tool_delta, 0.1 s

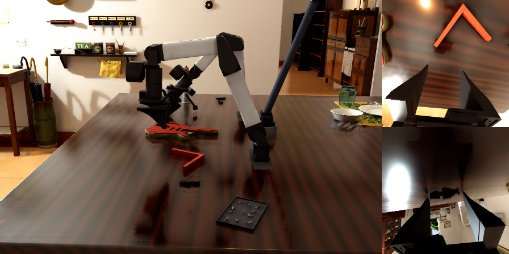R -114 488 1922, -69 68 -23, 31 -1 -95, 75. L -86 374 1306, -3 100 -2, -5 -2 -100, 75. Camera 1262, 0 28 96, 100 -1 0

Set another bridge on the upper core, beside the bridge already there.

R492498497500505500500 L500500500
